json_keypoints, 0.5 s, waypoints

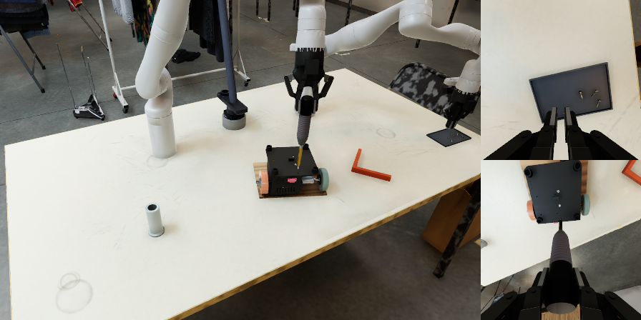R 494 -36 330, 29 -16 -94, 49 87 0, 33. L 500 704 78, -3 1 -100, 28 96 0, 10. Camera 1190 -627 787, -71 39 -59, 48 88 1
{"right": {"points": [459.1, -17.0, 443.0, 481.2, -59.7, 329.9, 507.5, -13.3, 330.1]}, "left": {"points": [502.8, 702.7, 197.9, 503.9, 717.9, 77.9, 495.6, 689.4, 77.9]}}

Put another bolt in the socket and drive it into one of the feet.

{"right": {"points": [458.4, -17.8, 444.5, 483.4, -55.3, 331.2, 505.0, -17.3, 331.8]}, "left": {"points": [508.2, 743.0, 177.9, 506.4, 757.7, 57.9, 508.4, 727.9, 57.9]}}
